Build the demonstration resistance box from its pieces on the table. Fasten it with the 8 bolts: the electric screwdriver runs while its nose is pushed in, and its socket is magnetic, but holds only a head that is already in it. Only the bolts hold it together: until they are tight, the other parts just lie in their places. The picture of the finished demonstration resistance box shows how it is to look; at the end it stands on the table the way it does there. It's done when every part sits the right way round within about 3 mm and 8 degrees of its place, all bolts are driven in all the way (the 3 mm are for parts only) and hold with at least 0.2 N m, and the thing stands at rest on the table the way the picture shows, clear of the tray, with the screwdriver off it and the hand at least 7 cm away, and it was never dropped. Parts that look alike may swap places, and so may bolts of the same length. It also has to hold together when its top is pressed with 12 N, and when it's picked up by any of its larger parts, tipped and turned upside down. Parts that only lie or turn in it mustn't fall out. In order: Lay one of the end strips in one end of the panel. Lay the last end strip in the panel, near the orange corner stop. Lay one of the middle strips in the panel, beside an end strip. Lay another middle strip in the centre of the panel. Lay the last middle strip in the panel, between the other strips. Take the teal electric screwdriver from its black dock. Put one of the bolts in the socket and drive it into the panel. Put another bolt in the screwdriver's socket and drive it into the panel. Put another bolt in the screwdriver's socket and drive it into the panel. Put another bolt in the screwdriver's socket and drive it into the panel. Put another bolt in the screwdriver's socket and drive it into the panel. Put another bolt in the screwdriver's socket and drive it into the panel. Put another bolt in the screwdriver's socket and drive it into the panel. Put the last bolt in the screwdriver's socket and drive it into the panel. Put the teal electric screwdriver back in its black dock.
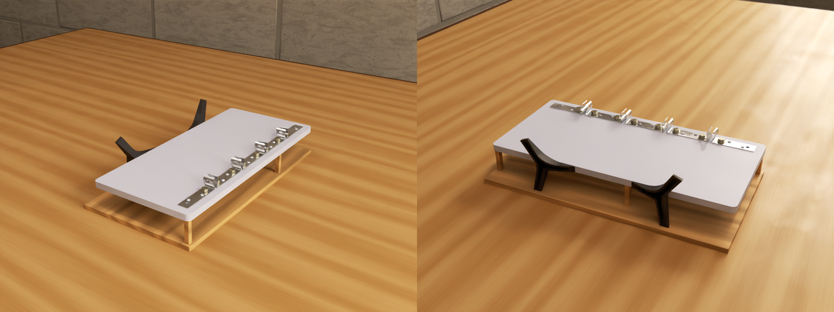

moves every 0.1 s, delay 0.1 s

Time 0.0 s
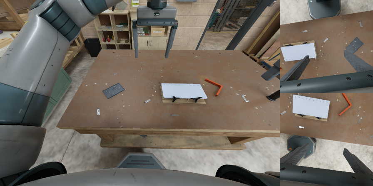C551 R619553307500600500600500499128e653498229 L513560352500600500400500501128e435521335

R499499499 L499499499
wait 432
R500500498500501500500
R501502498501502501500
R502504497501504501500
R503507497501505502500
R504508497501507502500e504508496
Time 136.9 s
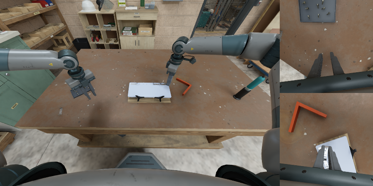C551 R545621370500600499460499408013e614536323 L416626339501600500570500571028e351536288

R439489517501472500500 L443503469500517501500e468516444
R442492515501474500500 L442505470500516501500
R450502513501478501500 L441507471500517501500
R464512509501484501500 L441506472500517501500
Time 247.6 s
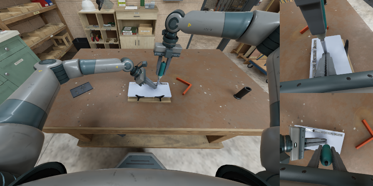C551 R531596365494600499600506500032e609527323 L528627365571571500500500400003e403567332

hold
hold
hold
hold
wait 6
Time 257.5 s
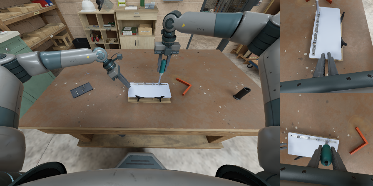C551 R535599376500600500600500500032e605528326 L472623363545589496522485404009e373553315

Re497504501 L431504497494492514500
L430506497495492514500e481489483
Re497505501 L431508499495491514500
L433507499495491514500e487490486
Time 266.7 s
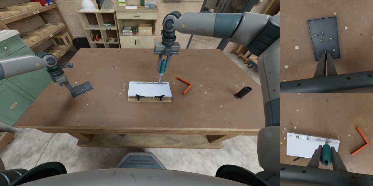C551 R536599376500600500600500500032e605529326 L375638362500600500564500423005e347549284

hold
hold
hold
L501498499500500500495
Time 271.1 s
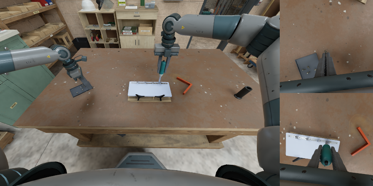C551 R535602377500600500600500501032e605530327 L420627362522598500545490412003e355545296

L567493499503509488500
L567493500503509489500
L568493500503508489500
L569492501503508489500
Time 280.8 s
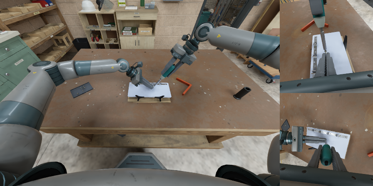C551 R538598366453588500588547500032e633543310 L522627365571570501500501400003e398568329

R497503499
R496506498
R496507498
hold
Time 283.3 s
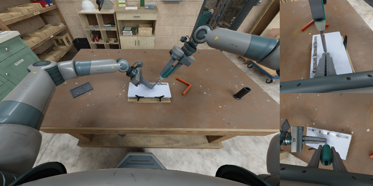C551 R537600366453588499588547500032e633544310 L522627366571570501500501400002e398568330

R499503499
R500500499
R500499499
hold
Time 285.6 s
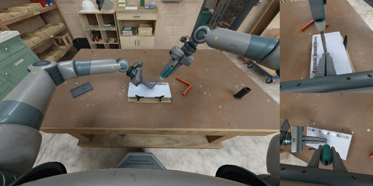C551 R537600366453588499588547499032e633544310 L522627365571570501500500400003e398568329

L499504498
hold
hold
hold
hold
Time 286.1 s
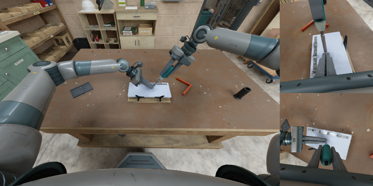C551 R537600365453588499588547500032e633544310 L522627365571570501500501400003e398568329

hold
hold
hold
L499505498500501501514
L499505498500501501507
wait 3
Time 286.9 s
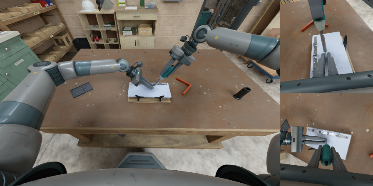C551 R537599366453588500588547500032e633544310 L522627365571570500500501400009e398569329

hold
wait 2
R500498499 L499504498
R501495499 L496500499
R503490499500500499500 L492494499
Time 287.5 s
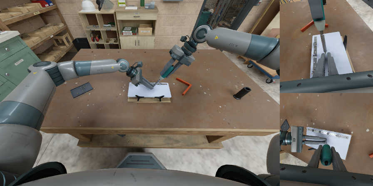C551 R537599366453588500588547500032e633544310 L522627365571570500500501400009e398568329

R504482502501500496500 L482484498498498502500
R501477506501500491500 L472474497496496502500
R489479512500500482500e461466527 L455475496490491505500
R477485518500500474500 L442485497483485507500
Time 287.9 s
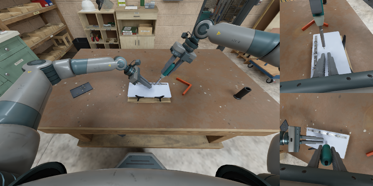C551 R538593367462592500592538500032e628538313 L513621364569572500504496400009e391563327

R469491523500500470500 L433497499478480509500
R468496523501500470500 L431505500476478510500
R476506517501501477500 L431508499475477511500e473485483
R486516510501500485500 L433508498476476512500
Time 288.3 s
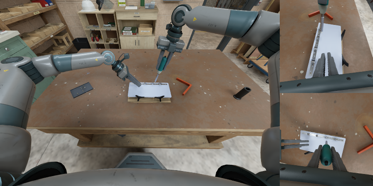C551 R529592374492600500600508500032e602525326 L494621364563578496527474407009e380558320

R496519503 L435506498477475513500
R500516500 L437507497478474514500
R501508499 L436506499478474514500
L434506499479474514500
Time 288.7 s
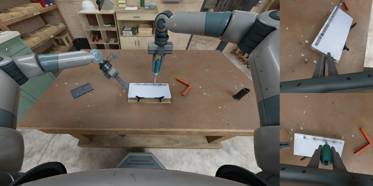C551 R527600376501600500600499500032e597528329 L468626363551585490561456434009e371554313

L433505500480473514500
L433505498481473515500e487486487
R501498499 L434504497482472516500
L434503498483472516500
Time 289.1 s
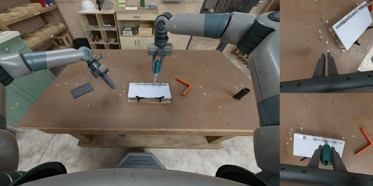C551 R527599376501600500600499500032e598528329 L447627363543589485582455464009e365549308

L435502499484472516500
L434505499485472517500
L434505499486472517500e496491495
L434505498487471517500
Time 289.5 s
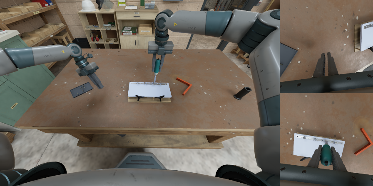C551 R527598376501600500600499500032e598527329 L425627363532593480595468503009e362545304

L436505499488472517500
L439506500490474517500
L446508501492478515500
L455510500494482513500
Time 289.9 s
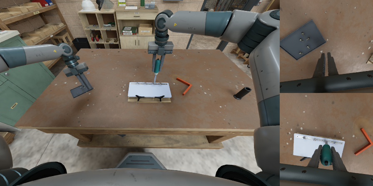C551 R527598376501600500600499500032e598527329 L402630363521595475592489538009e360543302

L471513499496488509500
L486513498
L496510498499498502500
hold
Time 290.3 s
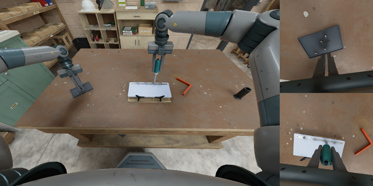C551 R527598376501600500600499500032e598527329 L392635362516595473586500551009e360545302

hold
hold
hold
hold
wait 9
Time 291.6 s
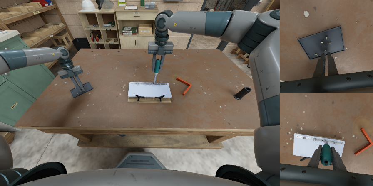C551 R527598376501600500600499500032e598527329 L392635362516595473586500551009e360545302

hold
hold
hold
hold
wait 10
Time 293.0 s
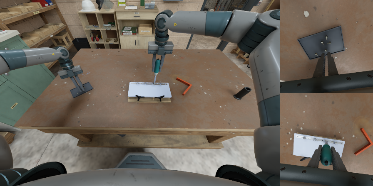C551 R527598376501600500600499500032e598527329 L392635362516595473586500551009e360545302

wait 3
R501499499 L501499499
R501500499 L501500499
R501502499 L502502499500501500500
R501503499 L502505499
R501504499 L502506499
L501505499
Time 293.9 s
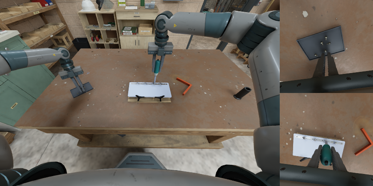C551 R527600376501600500600499500032e598528329 L393637363516595472587500550009e361546303

L501503499
Le503499504
L501500498
hold
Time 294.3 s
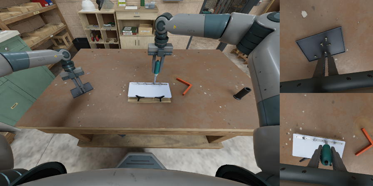C551 R527602376501600500600499500032e598529329 L393640362516595472587500550009e361548303

hold
hold
hold
L501499499501501500503
R501499499 L501499499501501500503
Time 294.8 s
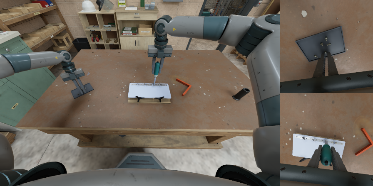C551 R527603376501600500600499500032e598530329 L393641362515595473587500550012e361548303

R501502499 L501499499500500500495
R501504499 L500499500
R501506498
R501507498 L500499501
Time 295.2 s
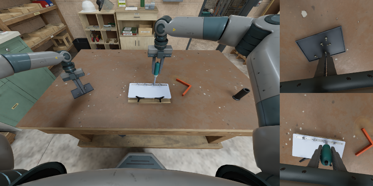C551 R527603377501600500600499500032e598530330 L393641363516595473587500550004e361548304

R501507499 L500500502
hold
L500500501
hold
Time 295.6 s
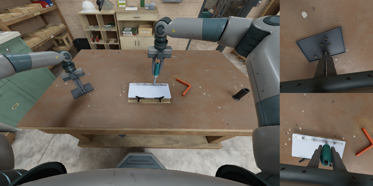C551 R527604377501600500600499500032e598531330 L392641363516595472587500550004e362549304

hold
L500500500501500500495
hold
hold
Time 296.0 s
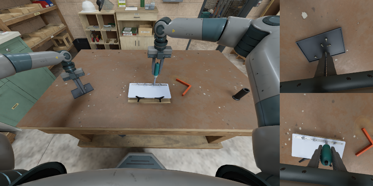C551 R527604377501600500600499500032e598531330 L392641364516595473587500550003e361549304

L501500499500500501500
hold
hold
hold
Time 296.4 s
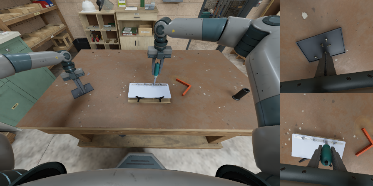C551 R527604377501600500600499500032e598531330 L392641364515595473587500550003e362548304

hold
hold
hold
hold
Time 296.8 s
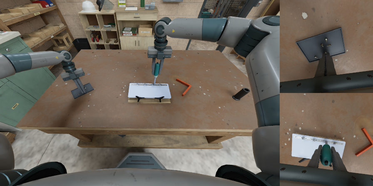C551 R527604377501600500600499500032e598531330 L392641364515595473587500550003e362548304

hold
hold
hold
hold
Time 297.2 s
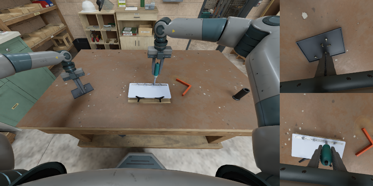C551 R527604377501600500600499500032e598531330 L392641364515595473587501550003e362548304

hold
hold
hold
hold
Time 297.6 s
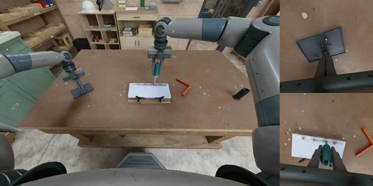C551 R527604377501600500600499500032e598531330 L392641364515595473587500550003e362548304

hold
hold
hold
hold
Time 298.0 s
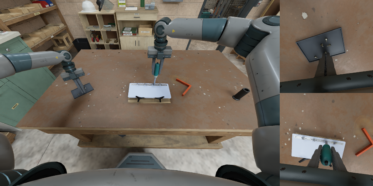C551 R527604377501600500600499500032e598531330 L392641364515595473587500550003e362548304

R501503499 L501497499
R501504499 L501492498
R501505499 L508485499501503498500
R501506499 L519479499503508495500
